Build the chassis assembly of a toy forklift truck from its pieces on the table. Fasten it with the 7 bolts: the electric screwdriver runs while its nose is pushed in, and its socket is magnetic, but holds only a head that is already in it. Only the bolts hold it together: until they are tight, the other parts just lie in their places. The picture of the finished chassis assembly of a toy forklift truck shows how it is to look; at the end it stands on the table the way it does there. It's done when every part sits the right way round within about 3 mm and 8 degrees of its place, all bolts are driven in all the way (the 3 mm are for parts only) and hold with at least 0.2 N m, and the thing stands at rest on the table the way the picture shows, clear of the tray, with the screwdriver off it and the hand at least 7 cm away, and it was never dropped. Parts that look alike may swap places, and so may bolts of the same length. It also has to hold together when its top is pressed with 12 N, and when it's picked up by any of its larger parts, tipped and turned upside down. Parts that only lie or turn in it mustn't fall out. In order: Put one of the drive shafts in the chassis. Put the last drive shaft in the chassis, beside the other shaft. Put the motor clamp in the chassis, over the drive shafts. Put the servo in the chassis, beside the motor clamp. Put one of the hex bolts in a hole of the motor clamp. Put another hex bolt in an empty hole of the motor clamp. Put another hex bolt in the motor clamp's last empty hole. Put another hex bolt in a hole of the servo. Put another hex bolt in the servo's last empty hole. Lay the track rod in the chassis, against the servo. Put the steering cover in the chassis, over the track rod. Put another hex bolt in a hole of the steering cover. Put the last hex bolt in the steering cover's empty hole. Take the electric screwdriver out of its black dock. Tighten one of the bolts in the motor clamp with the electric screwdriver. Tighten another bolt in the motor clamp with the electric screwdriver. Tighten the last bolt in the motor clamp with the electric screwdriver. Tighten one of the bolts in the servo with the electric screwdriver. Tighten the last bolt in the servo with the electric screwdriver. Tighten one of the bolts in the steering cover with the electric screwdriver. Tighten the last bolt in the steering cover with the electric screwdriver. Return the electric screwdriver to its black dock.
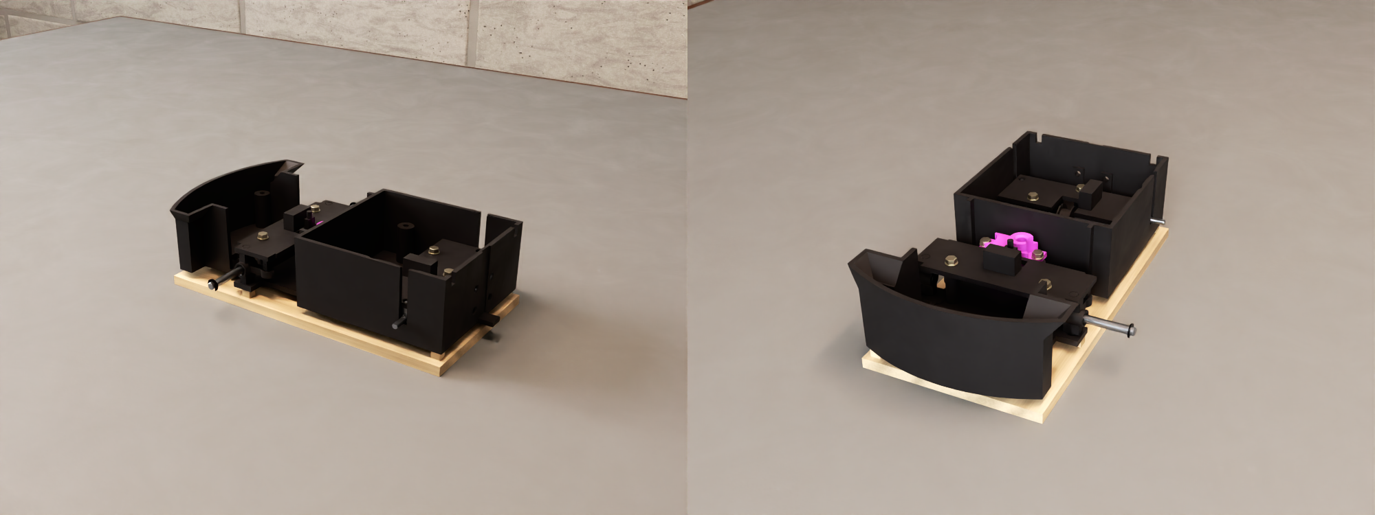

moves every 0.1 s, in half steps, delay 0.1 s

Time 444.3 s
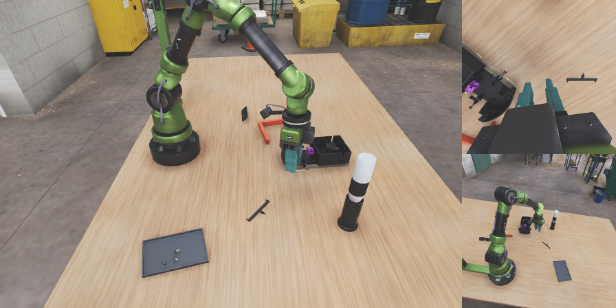C537 R534628395501600492444494417026e483526438

R432506423504558497500
R429506426502558496500
R428506427502558496500
R420506430501558498500
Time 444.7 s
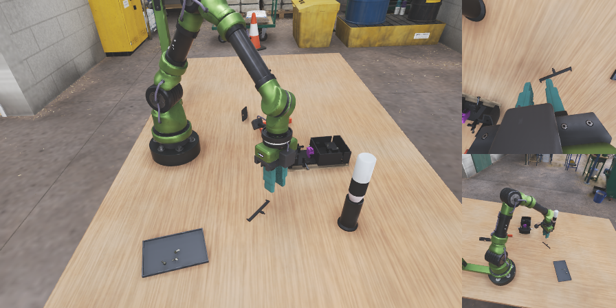C537 R519629379501600494414498449026e481526432

R411508432503558499500
R409512433504558497500
R410514436502558496500
R409516442501558498500
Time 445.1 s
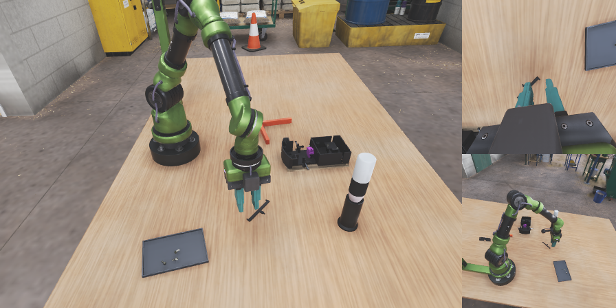C537 R500631364501600497400500490026e480528424

R407516453502558501500
R405518461503558499500
R405522465503558499500
R409524472502554501500
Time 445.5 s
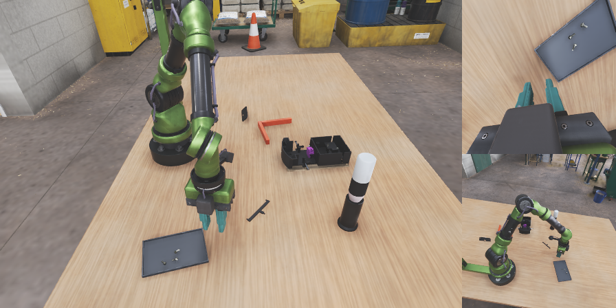C537 R480635354500600498406501533026e478531415

R416524475502550501500e499522463
R437524482500538500500
R464526490500522500500
R484518496500510500500
